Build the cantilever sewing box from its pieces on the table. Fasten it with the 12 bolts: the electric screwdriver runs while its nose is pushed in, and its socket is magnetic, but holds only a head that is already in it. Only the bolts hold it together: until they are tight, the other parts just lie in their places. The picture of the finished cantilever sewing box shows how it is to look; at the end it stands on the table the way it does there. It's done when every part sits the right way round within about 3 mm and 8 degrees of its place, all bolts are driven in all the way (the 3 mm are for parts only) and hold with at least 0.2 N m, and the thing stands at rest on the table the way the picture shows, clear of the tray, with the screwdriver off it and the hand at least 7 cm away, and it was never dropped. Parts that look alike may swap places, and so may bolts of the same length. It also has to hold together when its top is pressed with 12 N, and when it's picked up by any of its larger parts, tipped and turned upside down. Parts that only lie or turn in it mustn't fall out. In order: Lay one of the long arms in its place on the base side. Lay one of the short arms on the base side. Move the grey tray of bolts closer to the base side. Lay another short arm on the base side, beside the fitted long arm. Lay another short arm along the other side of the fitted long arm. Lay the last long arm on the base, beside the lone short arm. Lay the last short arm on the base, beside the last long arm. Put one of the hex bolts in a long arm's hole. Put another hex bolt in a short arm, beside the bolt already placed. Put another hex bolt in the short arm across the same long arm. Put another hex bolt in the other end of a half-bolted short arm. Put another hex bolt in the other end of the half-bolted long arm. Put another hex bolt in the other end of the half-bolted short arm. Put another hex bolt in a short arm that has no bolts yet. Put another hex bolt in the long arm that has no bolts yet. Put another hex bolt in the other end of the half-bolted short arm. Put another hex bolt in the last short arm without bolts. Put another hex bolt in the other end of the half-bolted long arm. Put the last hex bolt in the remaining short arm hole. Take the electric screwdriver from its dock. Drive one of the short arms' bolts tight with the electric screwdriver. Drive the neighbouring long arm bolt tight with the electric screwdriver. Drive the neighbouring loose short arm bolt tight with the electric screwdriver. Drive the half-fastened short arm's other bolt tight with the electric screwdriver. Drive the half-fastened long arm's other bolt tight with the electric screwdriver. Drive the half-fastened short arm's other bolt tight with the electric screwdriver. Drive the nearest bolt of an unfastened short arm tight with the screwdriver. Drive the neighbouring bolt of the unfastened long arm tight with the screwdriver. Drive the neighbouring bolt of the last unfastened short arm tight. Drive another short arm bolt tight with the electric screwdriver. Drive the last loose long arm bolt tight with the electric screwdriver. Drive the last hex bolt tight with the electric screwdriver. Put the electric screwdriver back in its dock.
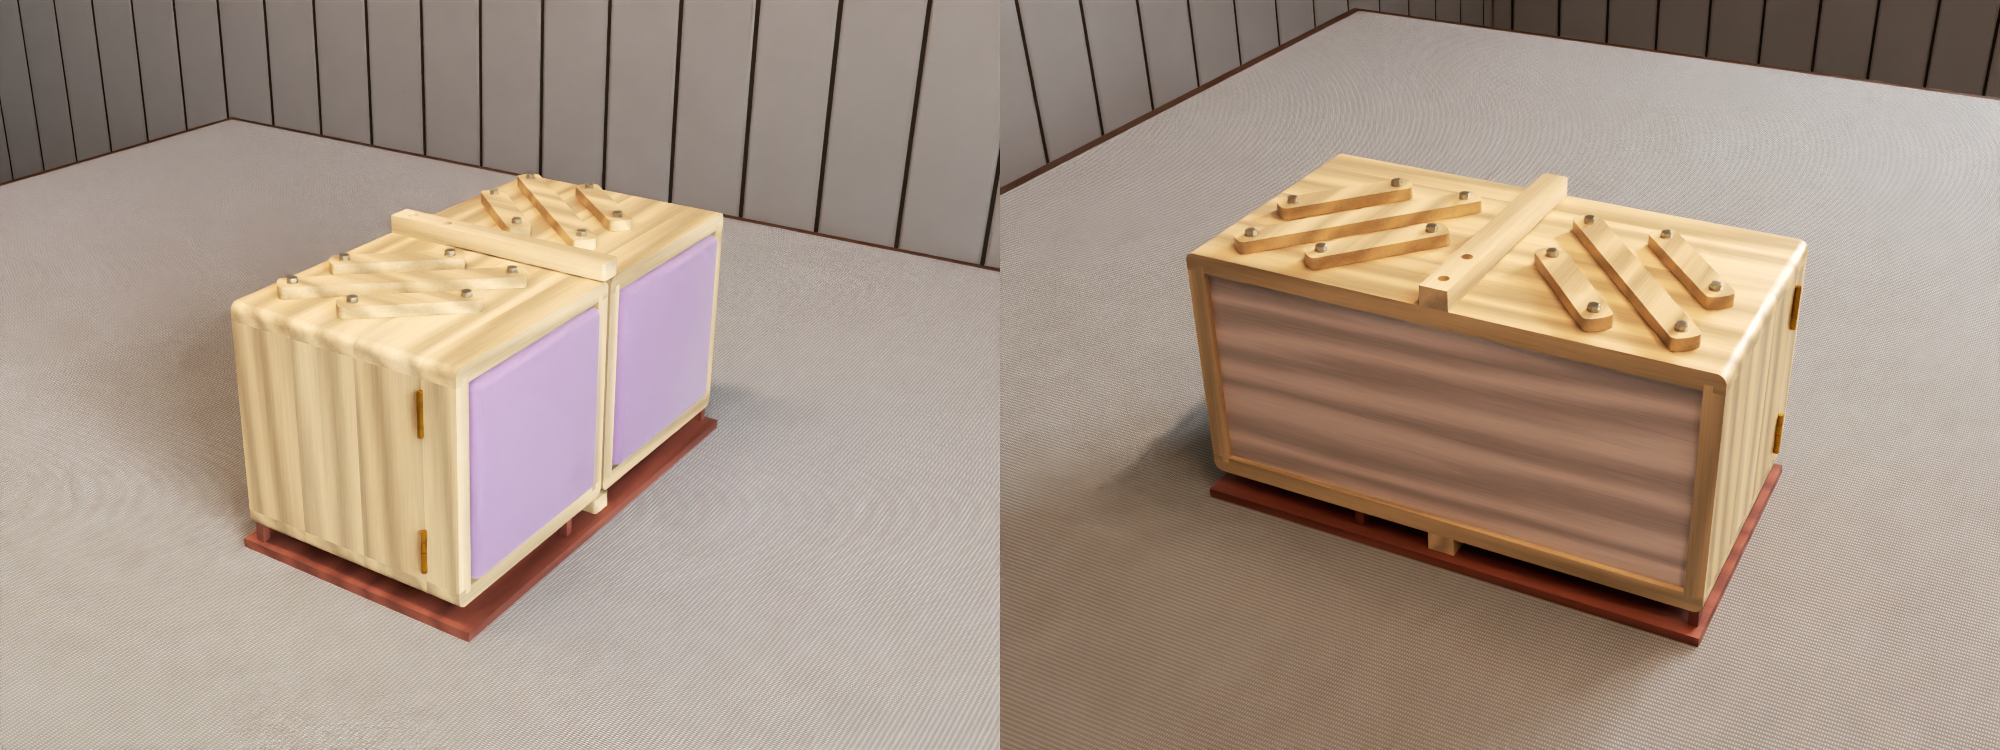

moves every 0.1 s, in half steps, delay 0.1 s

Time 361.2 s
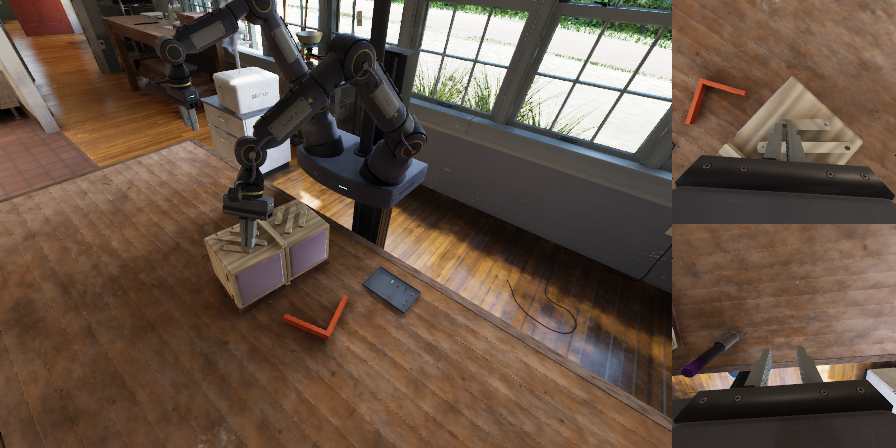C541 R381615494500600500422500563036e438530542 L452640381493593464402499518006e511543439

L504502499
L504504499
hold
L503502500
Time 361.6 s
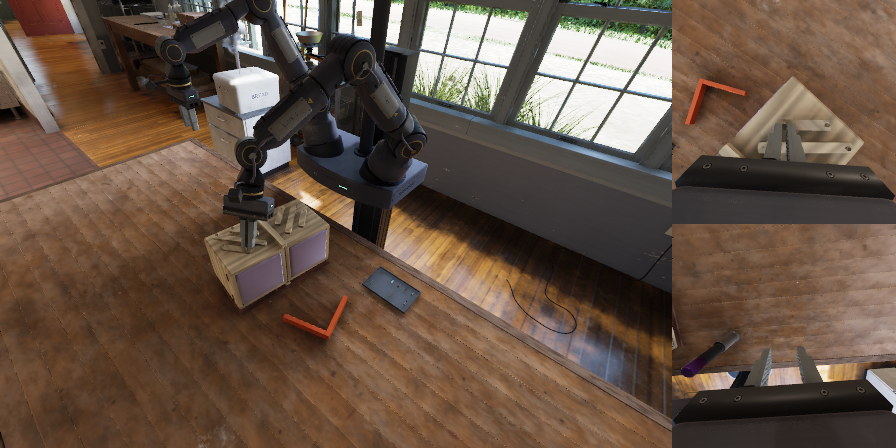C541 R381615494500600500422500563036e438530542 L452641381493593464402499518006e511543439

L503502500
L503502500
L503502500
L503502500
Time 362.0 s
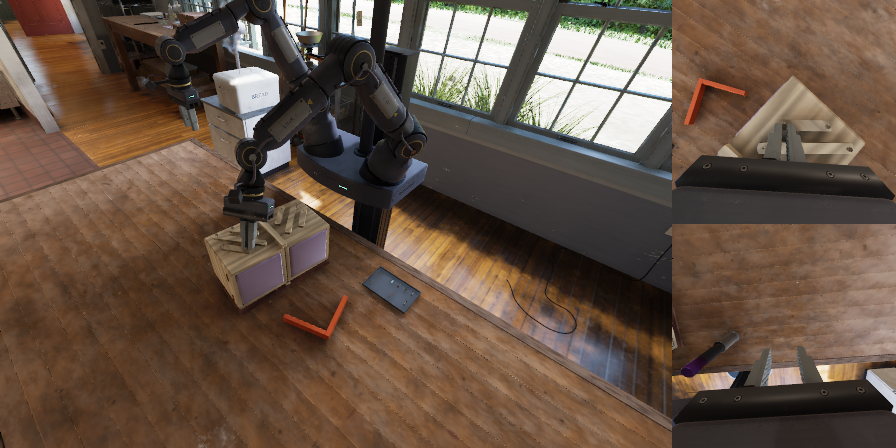C541 R381615494500600500422500563036e438530542 L452641381493593464402499518006e511543439

hold
hold
hold
hold
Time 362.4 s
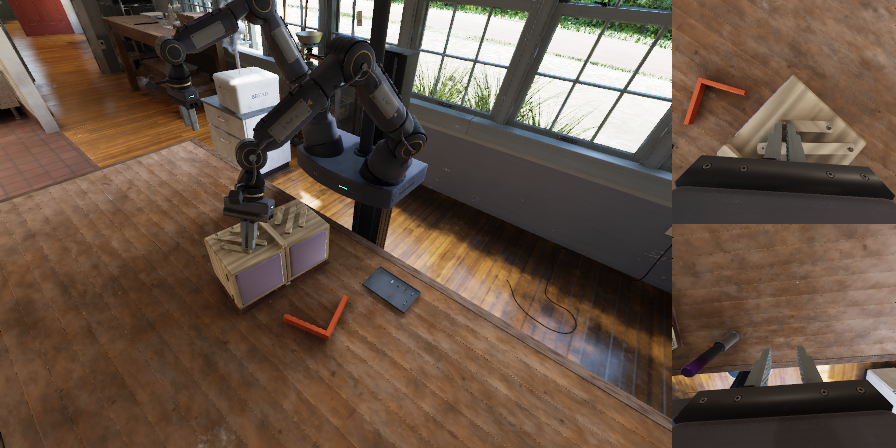C541 R381615494500600500422500563036e438530542 L452642381493593464402499518006e510544439

hold
hold
hold
hold
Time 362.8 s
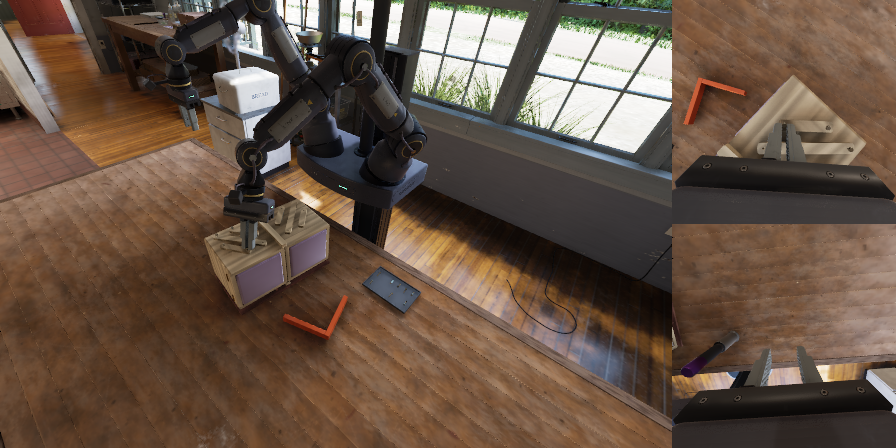C541 R381615494500600500422500563036e438530542 L452642381493593464402499518006e510544439

hold
hold
hold
hold
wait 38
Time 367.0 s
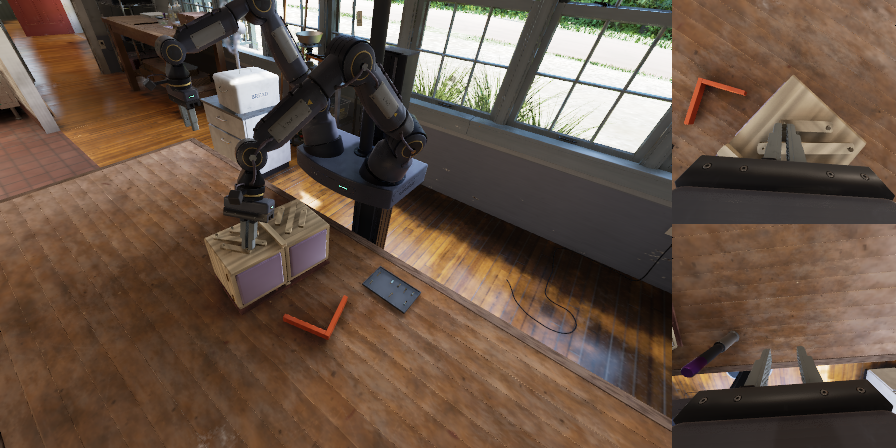C541 R381615494500600500422500563036e438530542 L452642381493593464402499518006e510544439

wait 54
L503500500500500500514
hold
hold
hold
hold
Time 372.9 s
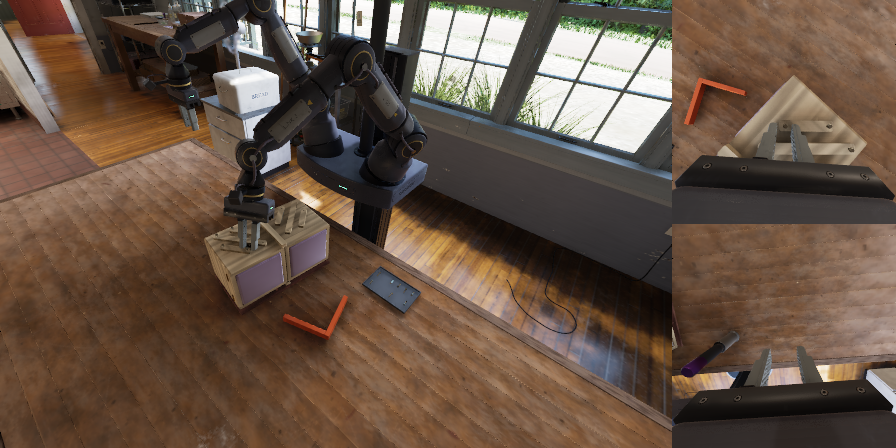C541 R381615494500600500422500563036e438530542 L452642381493593464402500518020e510544439

hold
L501494502
L501480502502500499500
L510464502505502496493
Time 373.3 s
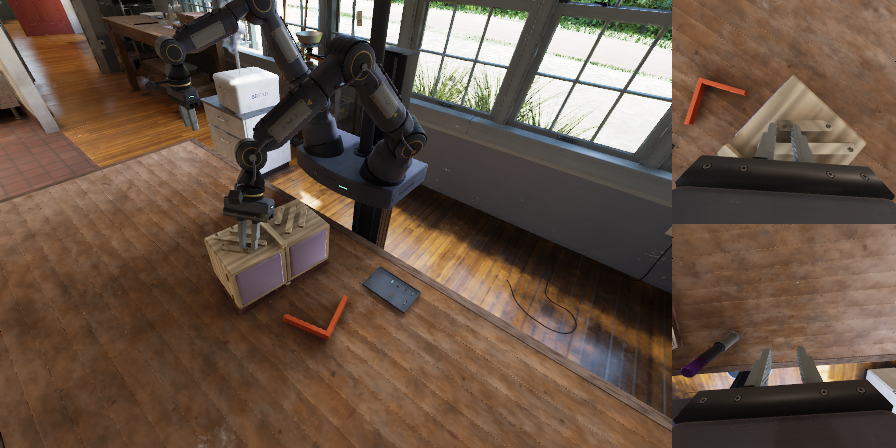C541 R381615493500600500422500563036e438530542 L452641381493593464402500518020e510544439

L534460502511506491500
L564466500518508484500
L591482500524510479500
L609496500530512474500
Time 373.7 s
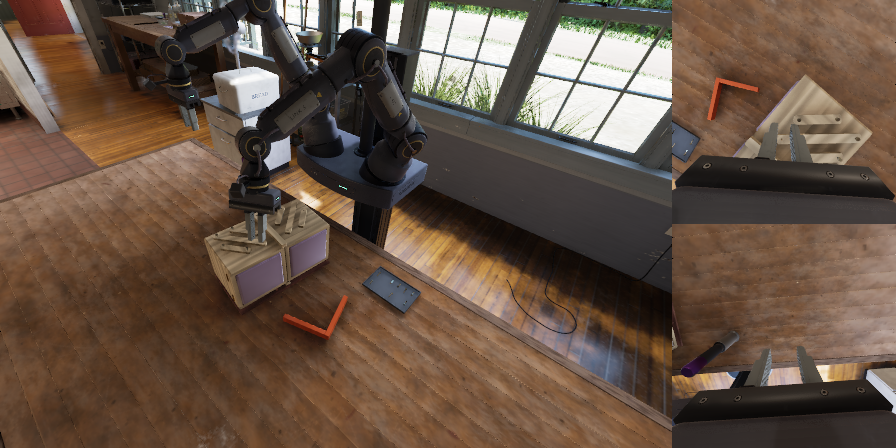C541 R381615494500600500422500563036e438530542 L460634381499596473403506523013e516540437

L620502501534514472500
L620504501536514474500
L620510503536514474500
L619520505536514474500
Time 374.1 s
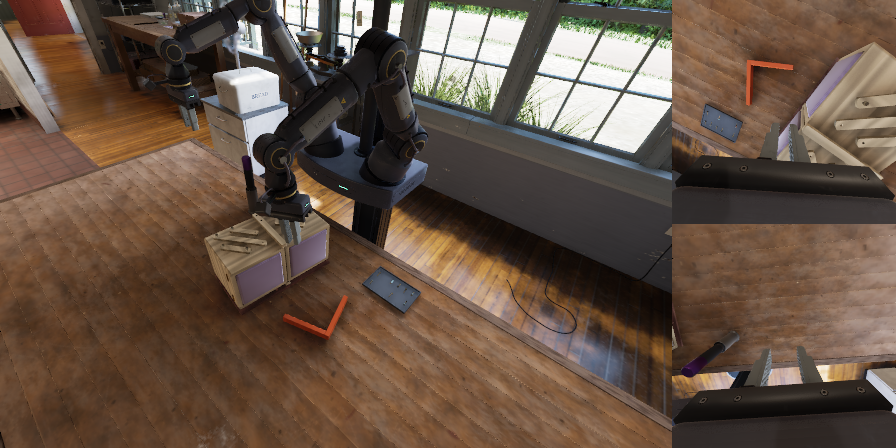C541 R381615493500600500422500563036e438530542 L487635382518598498409518537013e528539428

L613530504537514475500
L609540503538514477500
L603546502540514478500
L602552504540514478500
